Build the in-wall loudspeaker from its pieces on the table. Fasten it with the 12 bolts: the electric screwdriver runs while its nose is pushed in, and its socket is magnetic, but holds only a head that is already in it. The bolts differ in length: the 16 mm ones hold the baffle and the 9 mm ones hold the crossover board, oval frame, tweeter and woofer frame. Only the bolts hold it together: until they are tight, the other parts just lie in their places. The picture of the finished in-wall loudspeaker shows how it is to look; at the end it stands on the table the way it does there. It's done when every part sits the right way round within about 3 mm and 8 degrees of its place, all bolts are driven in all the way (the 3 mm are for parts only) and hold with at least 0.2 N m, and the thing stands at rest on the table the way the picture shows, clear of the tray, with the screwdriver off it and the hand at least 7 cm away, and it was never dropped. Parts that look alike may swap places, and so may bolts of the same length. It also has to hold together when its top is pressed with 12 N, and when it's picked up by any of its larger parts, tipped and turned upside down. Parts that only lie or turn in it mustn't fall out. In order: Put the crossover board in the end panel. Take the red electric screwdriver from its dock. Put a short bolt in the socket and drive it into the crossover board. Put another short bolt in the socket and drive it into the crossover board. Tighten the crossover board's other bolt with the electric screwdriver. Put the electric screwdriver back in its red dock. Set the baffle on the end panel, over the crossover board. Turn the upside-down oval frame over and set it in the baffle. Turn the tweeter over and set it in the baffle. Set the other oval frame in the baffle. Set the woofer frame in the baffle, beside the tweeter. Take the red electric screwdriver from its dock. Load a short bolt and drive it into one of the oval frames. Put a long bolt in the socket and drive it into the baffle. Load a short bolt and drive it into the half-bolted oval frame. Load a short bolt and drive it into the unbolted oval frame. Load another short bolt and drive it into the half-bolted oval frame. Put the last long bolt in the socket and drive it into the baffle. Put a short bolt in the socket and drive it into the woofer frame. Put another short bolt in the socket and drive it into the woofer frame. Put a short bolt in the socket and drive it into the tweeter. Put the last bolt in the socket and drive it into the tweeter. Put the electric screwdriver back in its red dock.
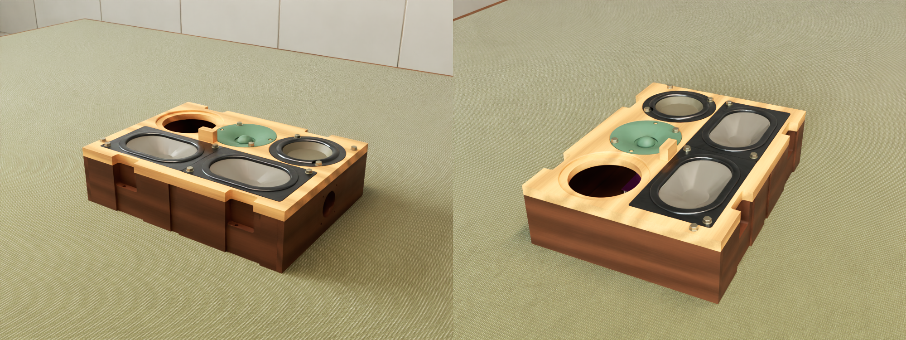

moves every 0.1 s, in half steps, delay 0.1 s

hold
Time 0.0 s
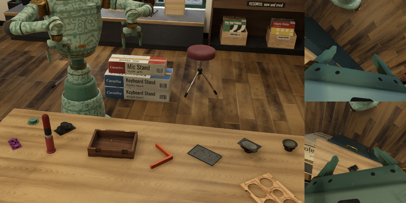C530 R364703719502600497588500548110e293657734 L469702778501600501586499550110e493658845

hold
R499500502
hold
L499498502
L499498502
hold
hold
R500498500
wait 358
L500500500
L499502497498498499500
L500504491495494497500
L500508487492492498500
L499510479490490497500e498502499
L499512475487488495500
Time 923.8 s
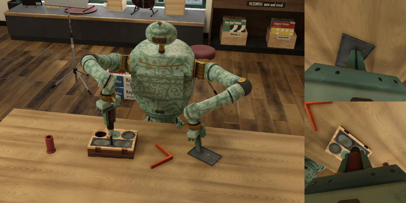C530 R451725580499600501430500429032e420672647 L562770590521597489550499586004e615696622

L502504501
hold
hold
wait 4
R501500503
R501504503 L502500501
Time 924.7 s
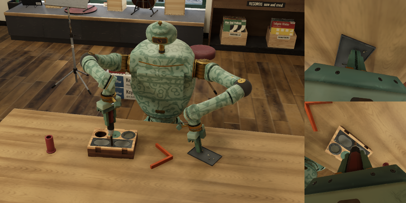C530 R451725580498600501430500429032e421672647 L562771590521597489550499586004e615696623

R501506503
R501510503 L500500500498500499497
R502512501502500501500
R502512501
hold
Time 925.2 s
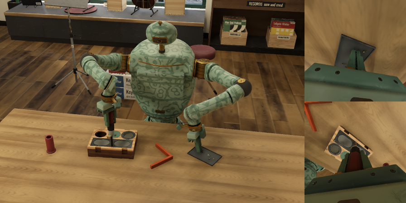C530 R451726580498600501430499429032e420673647 L562771590521597488550500586002e615696622

R499510502
L500500500500500500504
hold
hold
hold
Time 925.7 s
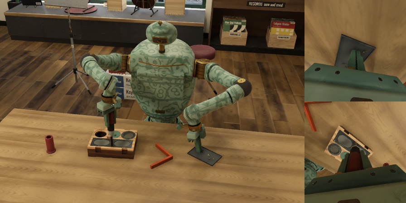C530 R451726580498600501430499429032e420673647 L562771590521597488550500586002e615696622

R501510503
hold
R499510502
R499510502
R499512502
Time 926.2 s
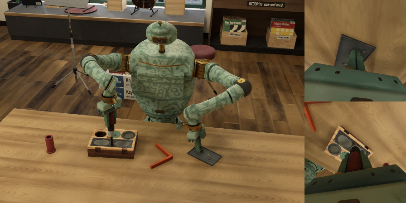C530 R451727580497600501430499429032e420673647 L562771590521597488550500586002e615696622

hold
hold
R499512502
hold
R499512502
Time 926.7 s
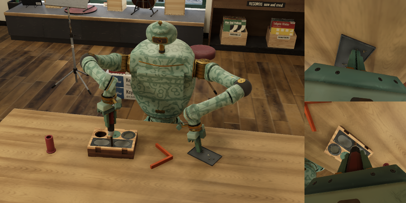C530 R451727580498600501430499429032e420673647 L562771590521597488550500586002e615696622

hold
hold
hold
hold
hold
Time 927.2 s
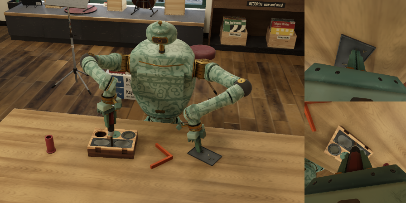C530 R451727580498600501430499429032e420673647 L562771590521597488550500586002e615696622

hold
hold
hold
hold
hold
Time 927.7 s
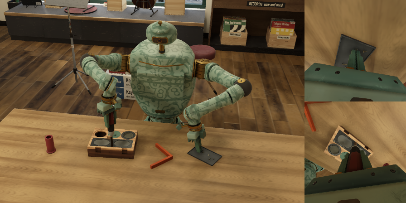C530 R451727580498600501431499428032e420673647 L562771590521597488550500586002e615696622

hold
hold
hold
hold
hold
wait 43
